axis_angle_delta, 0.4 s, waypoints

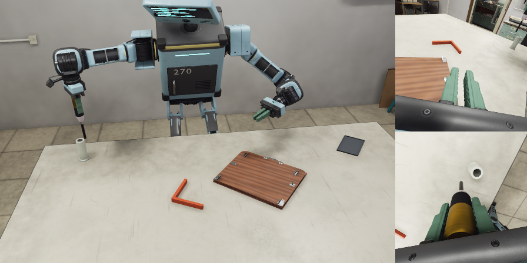R 502 -521 285, 1 0 -100, -87 -50 -1, 35. L 528 247 185, 48 -84 -23, -87 -49 0, 11. Base. Camera 1926 -145 995, -85 8 -52, 11 99 -3

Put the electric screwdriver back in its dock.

right position: 0.0 0.1 0.1; rotation: -0.94 0.33 0.07 0.1; gripper: 2.5
left position: 0.0 0.1 0.0; rotation: 0.74 0.67 -0.03 0.1
base: -2.3 -3.0 0.2
